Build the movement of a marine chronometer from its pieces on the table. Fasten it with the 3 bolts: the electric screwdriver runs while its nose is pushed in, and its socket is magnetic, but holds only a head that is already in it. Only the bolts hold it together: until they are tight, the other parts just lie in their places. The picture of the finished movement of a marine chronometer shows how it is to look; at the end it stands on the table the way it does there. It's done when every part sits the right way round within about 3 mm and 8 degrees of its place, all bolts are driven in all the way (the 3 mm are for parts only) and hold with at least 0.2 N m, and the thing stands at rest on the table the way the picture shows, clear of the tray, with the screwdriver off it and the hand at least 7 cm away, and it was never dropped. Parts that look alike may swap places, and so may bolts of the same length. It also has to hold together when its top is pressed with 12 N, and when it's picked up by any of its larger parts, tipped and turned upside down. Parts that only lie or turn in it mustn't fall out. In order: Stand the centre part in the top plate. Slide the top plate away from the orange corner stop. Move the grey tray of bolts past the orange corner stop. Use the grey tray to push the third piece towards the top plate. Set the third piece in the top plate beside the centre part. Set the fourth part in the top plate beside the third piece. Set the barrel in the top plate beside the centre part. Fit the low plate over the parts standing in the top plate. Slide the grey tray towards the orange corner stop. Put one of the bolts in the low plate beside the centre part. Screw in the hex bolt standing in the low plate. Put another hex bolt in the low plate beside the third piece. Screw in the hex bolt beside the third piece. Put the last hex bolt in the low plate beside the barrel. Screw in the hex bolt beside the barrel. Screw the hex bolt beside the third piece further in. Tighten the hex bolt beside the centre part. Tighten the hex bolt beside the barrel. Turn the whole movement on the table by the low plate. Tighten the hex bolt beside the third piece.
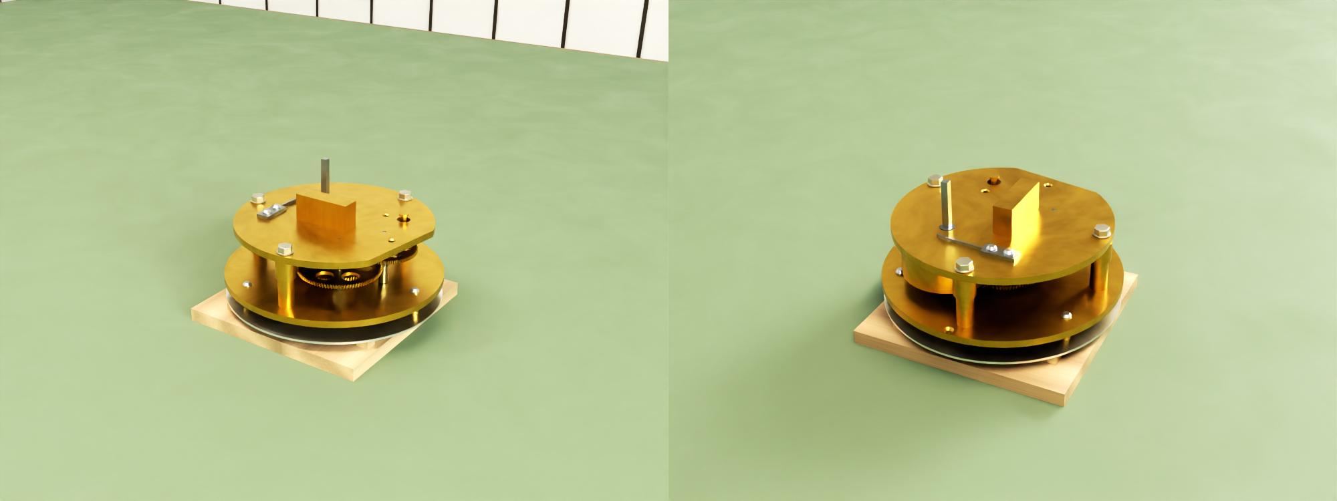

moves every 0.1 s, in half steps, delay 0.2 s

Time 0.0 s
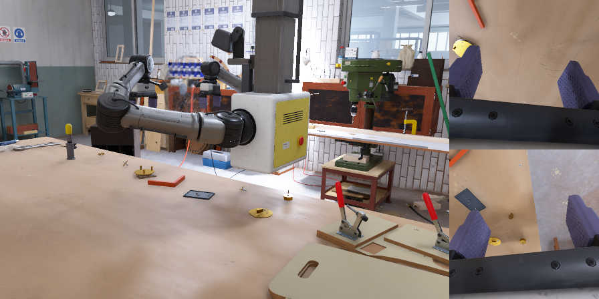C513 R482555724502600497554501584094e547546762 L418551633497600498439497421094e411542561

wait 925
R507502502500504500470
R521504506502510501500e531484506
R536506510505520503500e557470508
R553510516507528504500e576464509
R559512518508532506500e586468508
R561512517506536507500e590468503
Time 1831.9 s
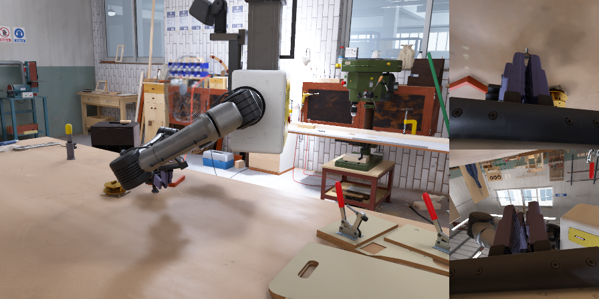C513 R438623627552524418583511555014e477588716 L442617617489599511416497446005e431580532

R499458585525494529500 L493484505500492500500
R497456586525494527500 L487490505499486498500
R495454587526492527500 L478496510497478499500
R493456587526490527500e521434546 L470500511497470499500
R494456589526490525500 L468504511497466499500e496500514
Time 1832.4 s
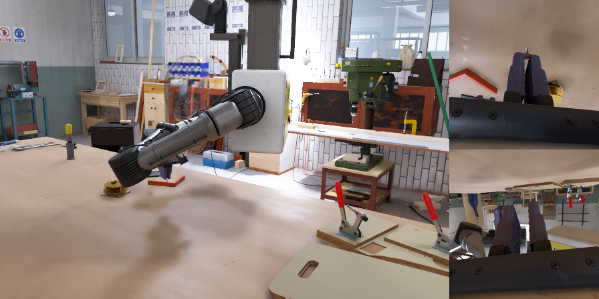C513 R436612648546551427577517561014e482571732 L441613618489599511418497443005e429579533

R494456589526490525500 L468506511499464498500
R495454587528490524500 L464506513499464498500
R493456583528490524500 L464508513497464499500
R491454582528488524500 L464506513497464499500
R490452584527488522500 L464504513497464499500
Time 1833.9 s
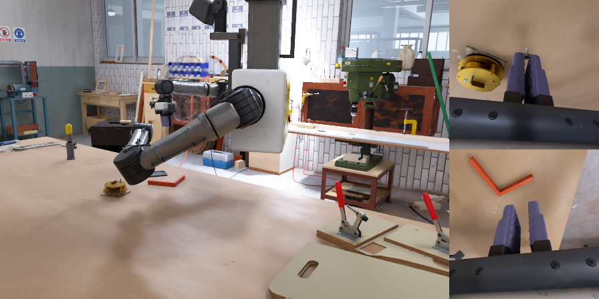C513 R431577711510599492547502588014e503538752 L413616626490599494503495400005e429581549

L465506515499464504500
L465502515499464504500e496494525
L462502513499464504500
L462504513499464504500
L464504513499464504500
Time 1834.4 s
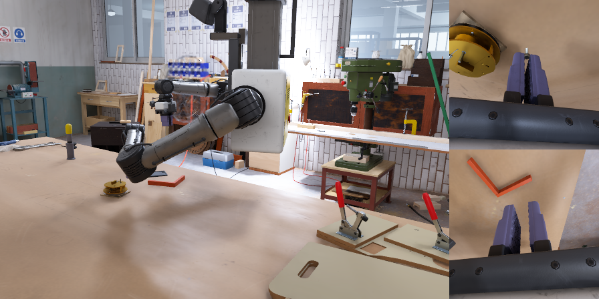C513 R432577712510599493547501588014e502538752 L405618629490599490536494407005e429581556

R500500500 L467504514499464504500
L467504514499466504500
L467504516499468504500
L472504512499472504500
L479502507499480504500
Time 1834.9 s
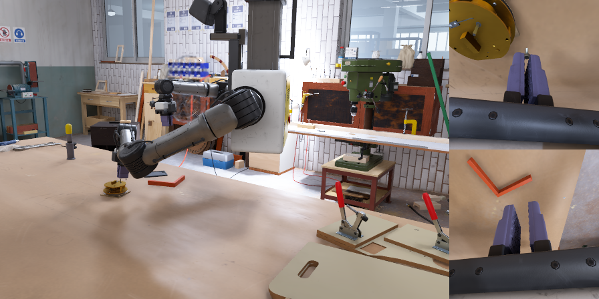C513 R431577711510599493547501588014e502539752 L396619633490599486564495424005e430580564

L488502502499490503500
L496500499500496500500
hold
hold
hold
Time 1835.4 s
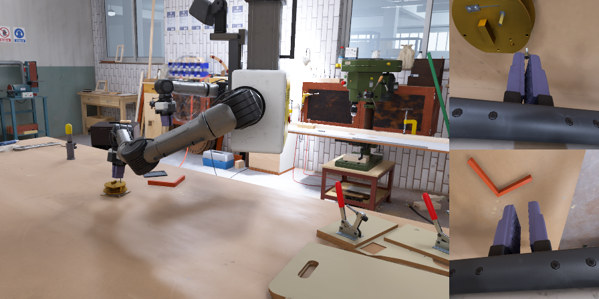C513 R431577711510599493547501588014e502539752 L392619634490598484576497435005e430579569

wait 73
L500508500
L498518501
L498522501
L498516501
L501510502503500501500
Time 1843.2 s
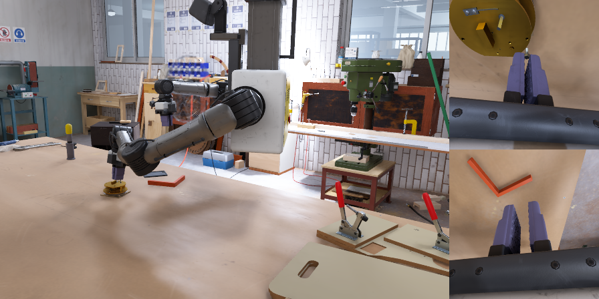C513 R431577711510599493547501588014e502539752 L392622634491598484576496435005e430580569

L500508500
L500508500
L500508500
hold
hold
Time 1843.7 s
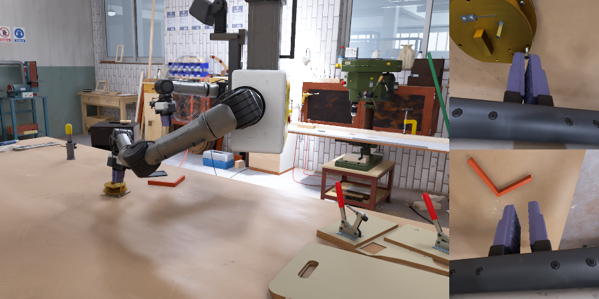C513 R431577711510599493547501588014e502539752 L392624634490598485576498435005e431581569

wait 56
L499502498
hold
hold
hold
L500502500
hold
L500504500
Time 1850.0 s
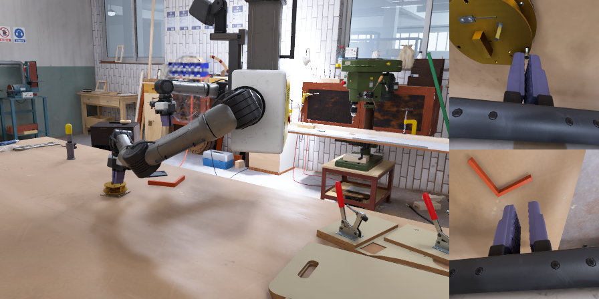C513 R431577711510599493547501588014e502539752 L392625634490598485576498435005e431582569

hold
L500502500
L500502500
L500504500
hold
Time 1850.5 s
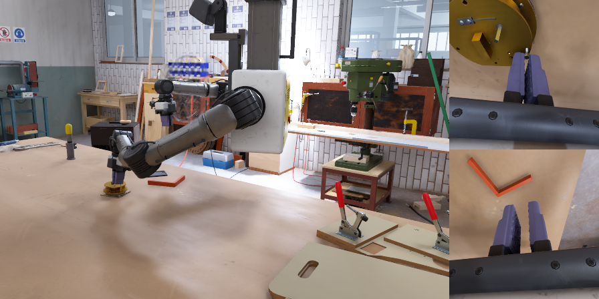C513 R431577711510599493547501588014e502539752 L392626634490598485576498435005e432582569

hold
hold
hold
hold
hold
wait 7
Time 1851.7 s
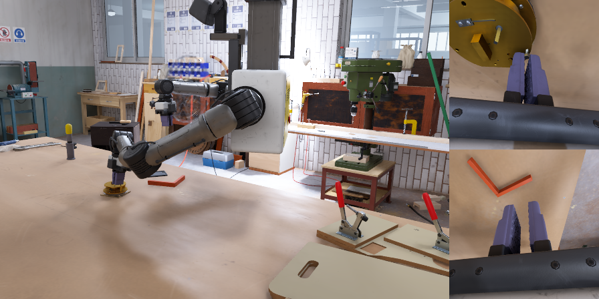C513 R431577711510599493547501588014e502539752 L392626634490598485576498435005e432582569

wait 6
L500502500
hold
L500504500
hold
L498502501
hold
L498500501
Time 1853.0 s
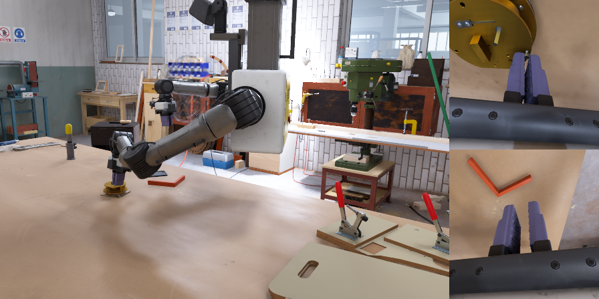C513 R431577711510599493547501588014e502539752 L392627634490598485576498435005e432582569

L497500499
L499502498e497494497
L501502497
L502500499
L503500501
